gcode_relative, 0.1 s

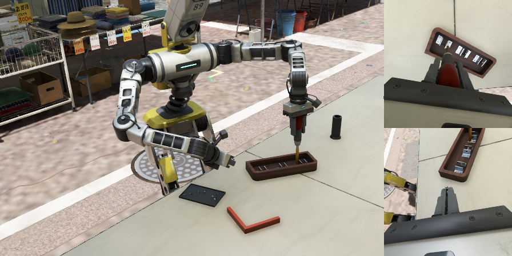R 480 -38 95, -19 76 -62, 97 25 1, 2. L 523 247 160, 7 -2 -100, -5 -100 2, 35. Base. Camera 1668 -807 930, -80 41 -43, 48 87 -6

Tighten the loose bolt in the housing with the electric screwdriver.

T1 G91 G1 X0.0 Y0.0 Z0.0 A0.0 B0.0 C0.0 S4.1
T2 G91 G1 X-9.6 Y4.3 Z-2.1 A-1.8 B-3.6 C0.1 S24.6
